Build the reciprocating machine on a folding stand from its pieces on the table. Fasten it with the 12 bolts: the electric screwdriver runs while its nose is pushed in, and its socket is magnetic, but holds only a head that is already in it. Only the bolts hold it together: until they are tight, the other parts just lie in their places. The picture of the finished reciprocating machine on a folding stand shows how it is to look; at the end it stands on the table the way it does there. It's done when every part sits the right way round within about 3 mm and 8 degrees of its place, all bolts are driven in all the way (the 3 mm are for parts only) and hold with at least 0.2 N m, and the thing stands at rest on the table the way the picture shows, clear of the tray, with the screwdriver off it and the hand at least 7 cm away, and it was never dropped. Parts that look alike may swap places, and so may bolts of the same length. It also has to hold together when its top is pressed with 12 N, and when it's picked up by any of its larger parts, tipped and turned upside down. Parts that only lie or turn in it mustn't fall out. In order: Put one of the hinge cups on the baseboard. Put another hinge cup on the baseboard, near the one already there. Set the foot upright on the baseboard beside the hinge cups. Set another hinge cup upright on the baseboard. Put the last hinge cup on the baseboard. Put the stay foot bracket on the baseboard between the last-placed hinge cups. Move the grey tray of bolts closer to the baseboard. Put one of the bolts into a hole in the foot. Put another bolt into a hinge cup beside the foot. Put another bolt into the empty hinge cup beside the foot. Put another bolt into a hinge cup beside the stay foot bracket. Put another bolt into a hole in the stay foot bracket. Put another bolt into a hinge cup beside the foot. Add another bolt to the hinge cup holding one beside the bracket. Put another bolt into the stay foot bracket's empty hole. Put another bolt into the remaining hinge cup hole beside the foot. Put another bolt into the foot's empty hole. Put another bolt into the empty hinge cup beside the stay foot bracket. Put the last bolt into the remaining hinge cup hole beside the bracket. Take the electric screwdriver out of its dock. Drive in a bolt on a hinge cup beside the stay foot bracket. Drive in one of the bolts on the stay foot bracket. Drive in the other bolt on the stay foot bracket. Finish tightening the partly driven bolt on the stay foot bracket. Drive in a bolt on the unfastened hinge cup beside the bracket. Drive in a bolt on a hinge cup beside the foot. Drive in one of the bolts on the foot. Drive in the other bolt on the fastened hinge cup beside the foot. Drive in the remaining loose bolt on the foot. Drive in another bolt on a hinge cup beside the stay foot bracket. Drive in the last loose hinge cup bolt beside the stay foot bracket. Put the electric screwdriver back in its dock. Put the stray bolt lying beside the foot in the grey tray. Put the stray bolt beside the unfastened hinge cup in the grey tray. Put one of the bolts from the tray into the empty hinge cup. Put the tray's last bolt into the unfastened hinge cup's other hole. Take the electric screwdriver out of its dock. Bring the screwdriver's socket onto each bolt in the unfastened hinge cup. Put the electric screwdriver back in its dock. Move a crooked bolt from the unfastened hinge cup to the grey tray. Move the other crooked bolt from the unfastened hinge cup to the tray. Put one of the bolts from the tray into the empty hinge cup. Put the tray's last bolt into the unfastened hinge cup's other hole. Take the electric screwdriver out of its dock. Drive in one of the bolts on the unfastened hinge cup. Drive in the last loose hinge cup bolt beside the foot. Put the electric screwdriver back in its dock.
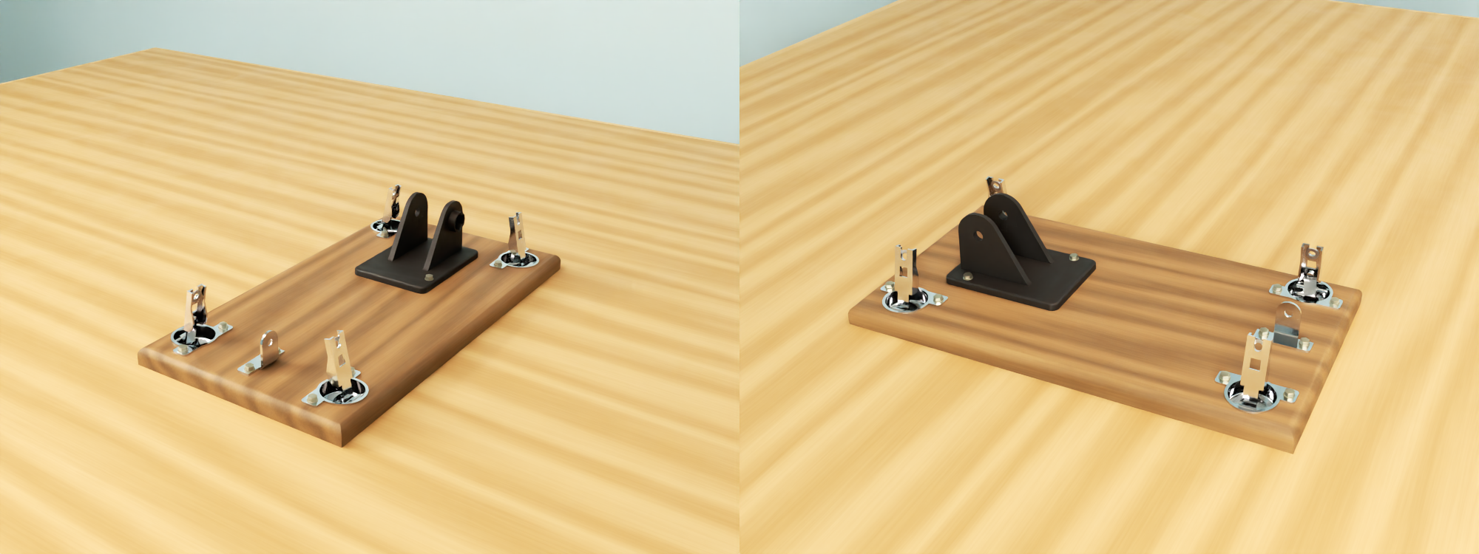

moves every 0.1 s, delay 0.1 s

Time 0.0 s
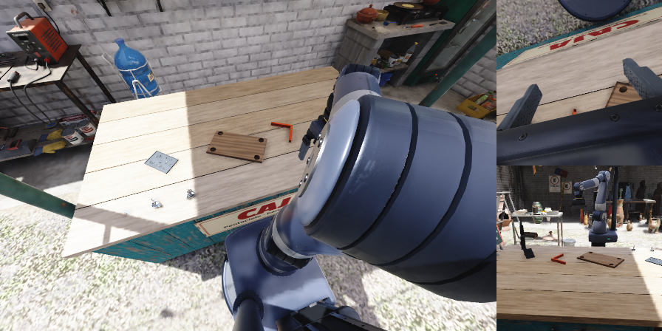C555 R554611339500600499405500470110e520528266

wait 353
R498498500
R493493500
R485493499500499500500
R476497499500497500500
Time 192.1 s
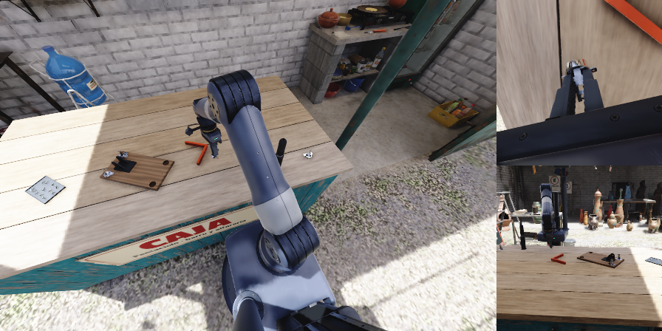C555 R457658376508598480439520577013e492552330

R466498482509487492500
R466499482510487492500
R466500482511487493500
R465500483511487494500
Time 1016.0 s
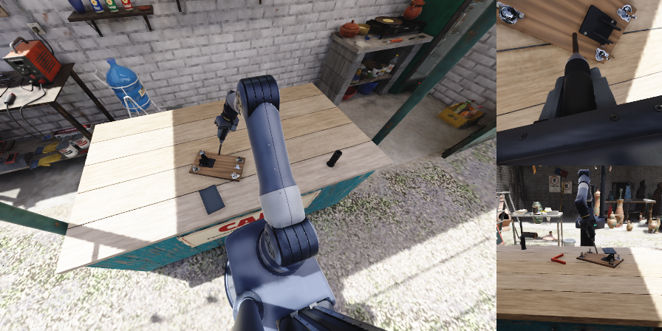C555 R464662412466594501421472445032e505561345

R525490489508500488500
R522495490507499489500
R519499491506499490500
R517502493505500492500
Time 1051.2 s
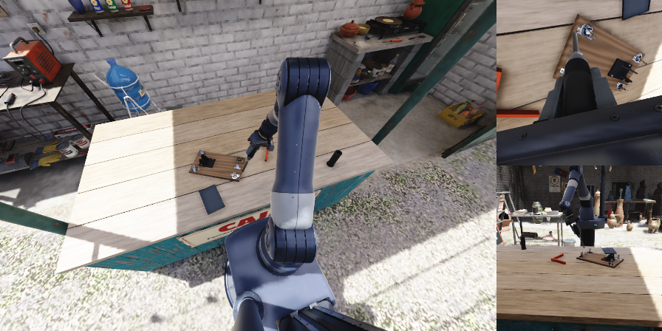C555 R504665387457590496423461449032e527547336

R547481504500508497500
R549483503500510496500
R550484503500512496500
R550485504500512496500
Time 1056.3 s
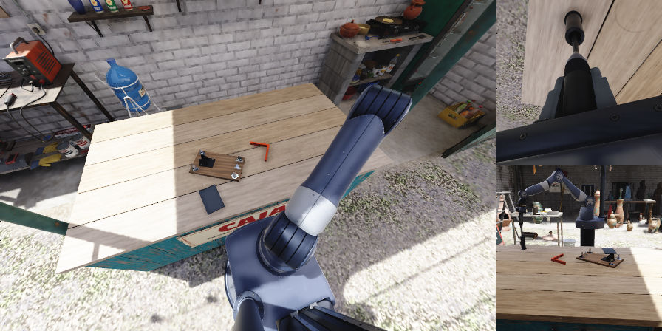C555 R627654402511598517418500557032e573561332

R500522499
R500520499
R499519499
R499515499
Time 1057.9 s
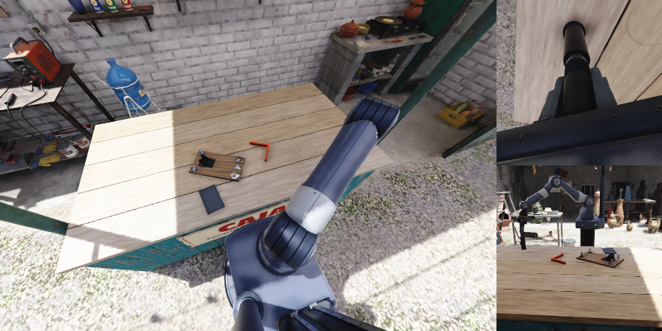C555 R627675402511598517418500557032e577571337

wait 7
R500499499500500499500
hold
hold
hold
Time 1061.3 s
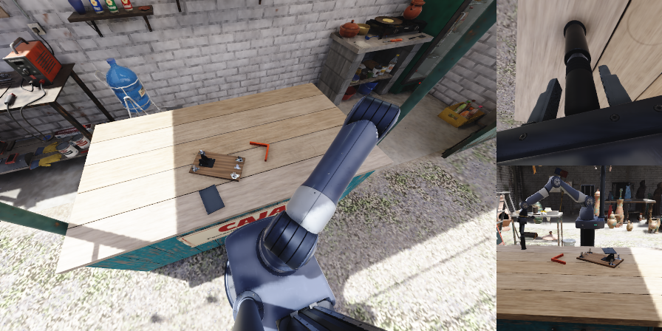C555 R628674402512598517418500557052e577570336

R499477500
R500470500
R499466499
R499462499
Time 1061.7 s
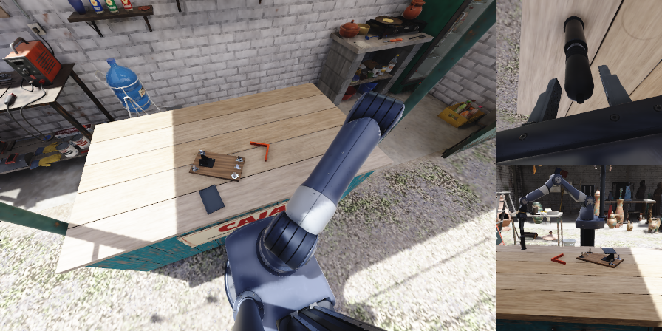C555 R627665402512598517418500557052e575565334

R489464501500497499500
R476471504500494499500
R467482505499489499500
R466492506498484499500
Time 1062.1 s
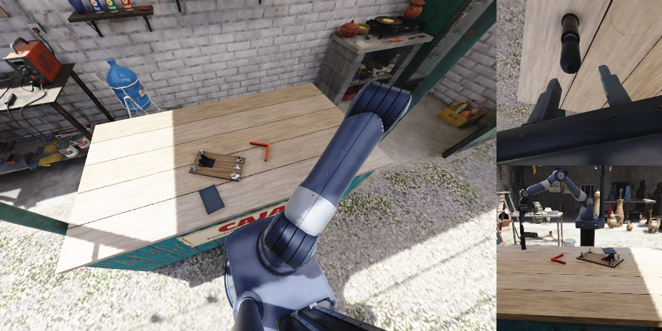C555 R622650403512598518415501553052e569557331

R466498505497482500500
R468500504496482500484
R470501504496482499500
R472501505497482499500
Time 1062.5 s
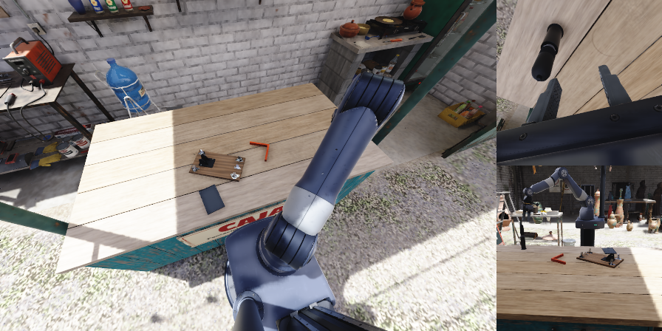C555 R608648405508598516405503530050e563553331

R472502505497481500500
R472503504497481500500
R473503504497482499500
R473503504497482499500
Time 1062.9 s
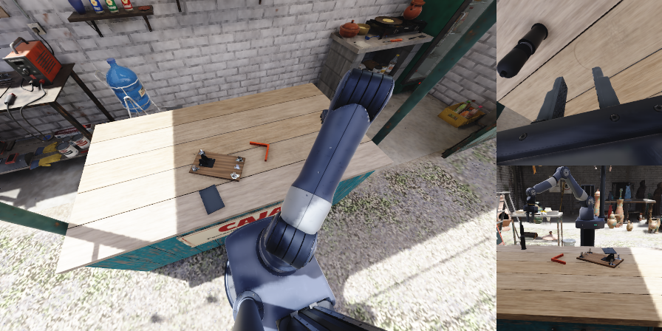C555 R596649407505599513400505502036e558552333

R474504504497481499500
R475504504498482500500
R474504504498482500500
R476504503498482499500
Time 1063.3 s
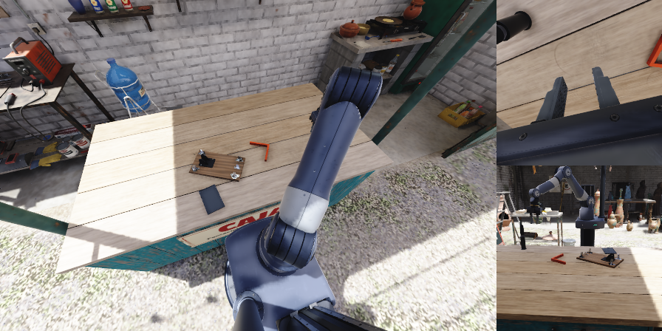C555 R584651409503599510404506473036e553552335

R476504503498481499500
R476504503498482500500
R475505503498482500500
R475505504498481500500
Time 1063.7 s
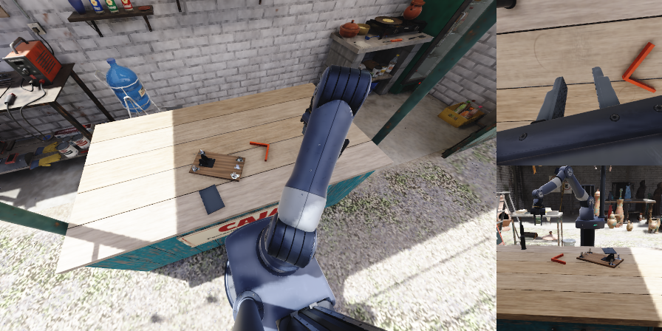C555 R574653411502600508415505448036e549552337

R476505504498482500500
R475505504498482500500
R476505503498482499500
R476505503499481499500
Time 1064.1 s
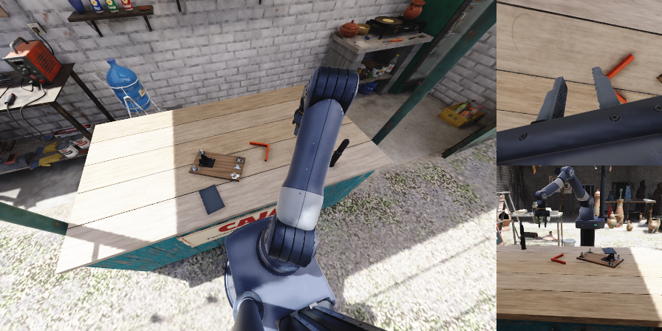C555 R563656413500600505433504426036e545554340

R476505503499481500500
R476505503499481500500
R476505504499481500500
R477505504499482500500
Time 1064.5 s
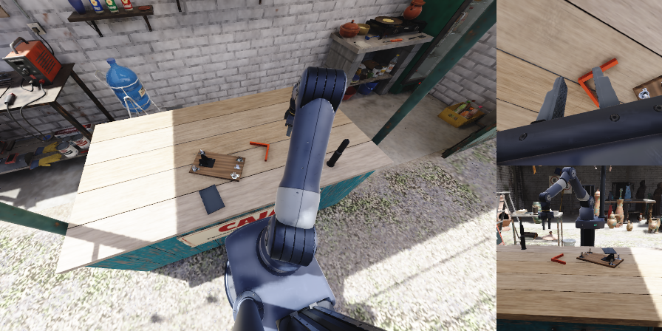C555 R553658414500600503457502410036e540555342

R476506504499482500500
R477506503499482500500
R477506503499482500500
R476505504499481500500
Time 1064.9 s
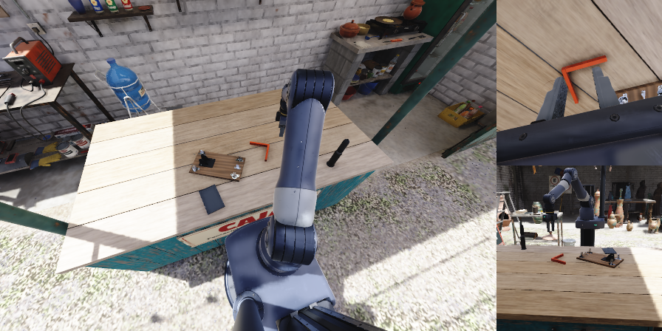C555 R543661416499600501483501401036e535557345

R476505504499482500500
R476506504499482500500
R476506503500482500500
R477506503500481501500
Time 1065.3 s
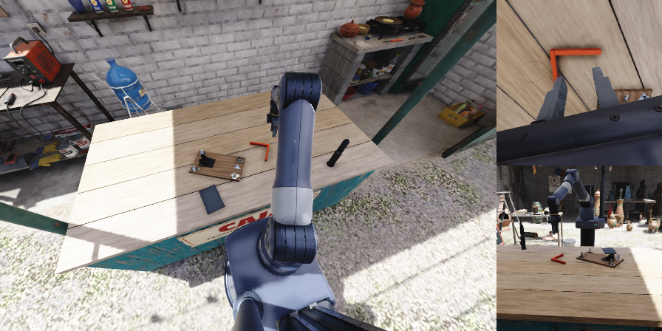C555 R532664418500600499512499401036e530560348

R476506503499481501500
R477506504500482500500
R476506504500482500500
R476507503500482500500
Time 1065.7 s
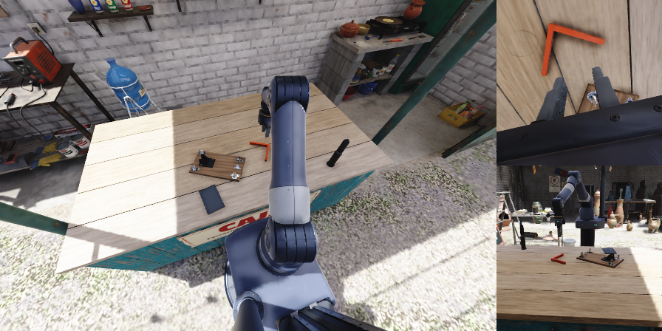C555 R522667420500600498539498408036e524564350

R476507503500482500500
R475508503500481500500
R476508504500481501500
R476508504500482501500
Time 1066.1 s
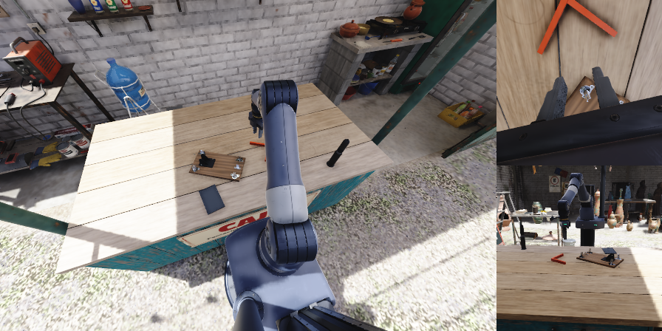C555 R511671422500600497564498423036e519568352

R475509503501482500500
R474509504501481500500
R474509504501481501500
R474510504501482501500
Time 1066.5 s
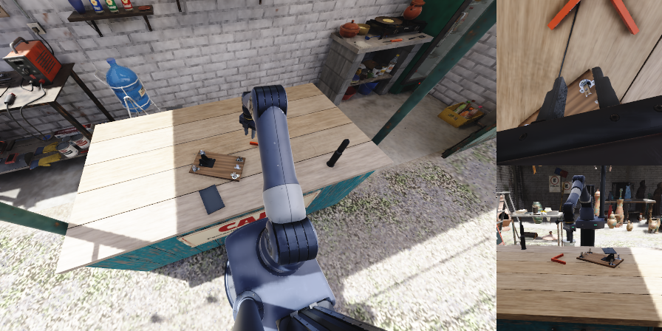C555 R500675424501600498583498444036e513573354

R474511504501482500500
R475511504501484500500
R477511503501486501500
R479510502501488501500
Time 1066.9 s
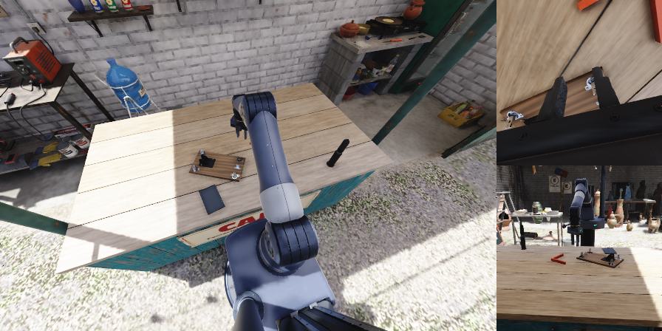C555 R489680426500600499595499468036e506579355

R483509502501492500500
R489509501500496500500
R494506500
R498502500
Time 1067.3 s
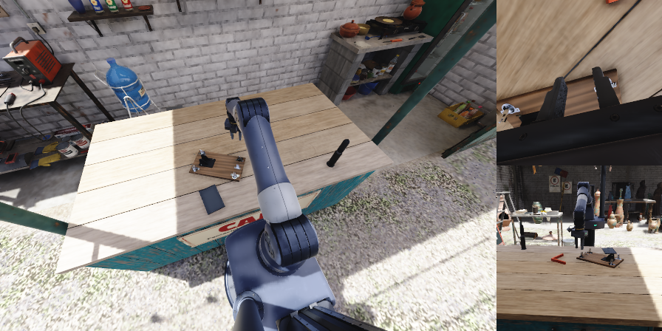C555 R481684427500600500598500480036e502584357

hold
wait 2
B500502500
B500509500
B500522500
